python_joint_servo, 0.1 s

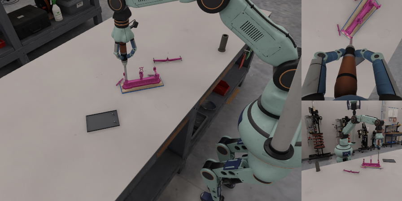R joints -16 41 58 -2 71 -136, 601 177 229, 1 2 -100, -89 46 0, 22, tips 0 -25 145, 15 7 144, -14 6 144. Torso joints 253. Base. Camera -13 787 836, 42 -55 -73, -80 -60 -1
arm.servo_j([-0.279, 0.717, 1.014, -0.026, 1.236, -2.380])
arm.gripper.move(0.022)
arm.move_thumb(0.000, -0.025, 0.145)
arm.move_index(0.015, 0.007, 0.144)
arm.move_middle(-0.014, 0.006, 0.144)
torso.move(0.253)
base.move(0.000, 0.000, 0.000)

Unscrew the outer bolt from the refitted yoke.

arm.servo_j([-0.279, 0.719, 1.011, -0.026, 1.238, -2.398])
arm.gripper.move(0.007)
arm.move_thumb(-0.001, 0.005, 0.128)
arm.move_index(-0.007, -0.011, 0.127)
arm.move_middle(0.010, -0.015, 0.123)
